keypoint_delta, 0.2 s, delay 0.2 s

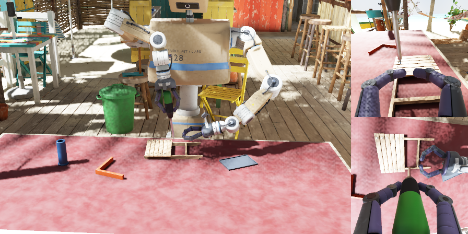R -25 594 1568, 15 99 -4, 99 -16 -6, 28, tips 0 -22 145, 0 22 146. L 34 730 1588, -97 25 5, 5 0 100, 12, tips 0 15 130, 0 -14 131. Base. Camera 828, 0 37 93, 100 0 0

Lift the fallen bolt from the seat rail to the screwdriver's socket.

R514533475482496501453510502t500526488i500461479 L523523521505517498507517489t500500500 B500500500
